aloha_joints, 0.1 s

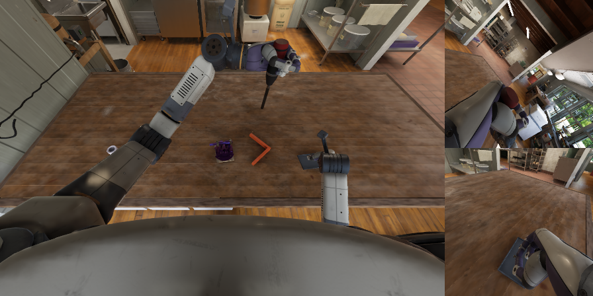R joints -11 13 16 118 -4 -74 74, 453 -416 47, 42 19 -89, 29 -96 -8, 0, tips 17 38 106, 19 51 108, 7 43 71, -10 40 62, -21 40 57. L joints 57 1 -40 80 108 -60 38, 482 -189 459, -75 -66 -1, -66 75 -1, 0, tips 16 -23 123, 20 -32 117, 7 -42 77, -10 -39 76, -22 -36 73. Torso joints 719. Base. Head 0 58. Camera 119 0 656, 53 0 -85, 0 -100 0
[0.989, 0.014, -0.693, 1.404, 1.884, -1.044, 0.660, 0.00, 0.016, -0.023, 0.123, 0.020, -0.032, 0.117, 0.007, -0.042, 0.077, -0.010, -0.039, 0.076, -0.022, -0.036, 0.073, -0.194, 0.228, 0.285, 2.056, -0.078, -1.296, 1.299, 0.00, 0.017, 0.038, 0.106, 0.019, 0.051, 0.108, 0.007, 0.043, 0.071, -0.010, 0.040, 0.062, -0.021, 0.040, 0.057, 0.719, 0.000, 0.000, 0.000, 0.002, 1.013]

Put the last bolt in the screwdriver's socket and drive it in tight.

[0.993, 0.015, -0.695, 1.406, 1.881, -1.045, 0.663, 0.00, 0.017, -0.033, 0.122, 0.023, -0.022, 0.110, 0.007, -0.042, 0.073, -0.010, -0.041, 0.066, -0.021, -0.039, 0.059, -0.224, 0.243, 0.321, 2.094, 0.105, -1.230, 1.251, 0.00, 0.017, 0.039, 0.105, 0.019, 0.050, 0.107, 0.006, 0.043, 0.070, -0.010, 0.040, 0.062, -0.021, 0.040, 0.057, 0.719, 0.000, 0.000, 0.000, 0.004, 1.013]
